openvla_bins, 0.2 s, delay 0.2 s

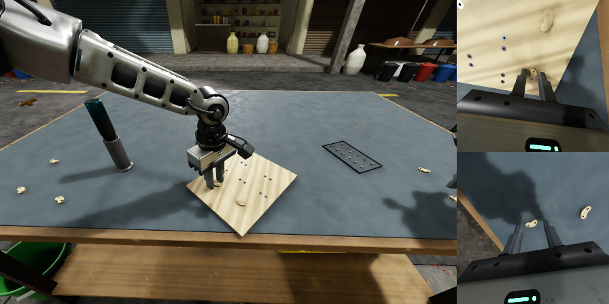R 566 97 414, 0 80 60, 17 -59 79, 42. L -35 77 460, 0 80 60, -70 44 -57, 24. Base. Camera 359, 0 -80 -61

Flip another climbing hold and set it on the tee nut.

129 132 129 128 112 116 98 128 128 128 128 128 128 56 128 128 128
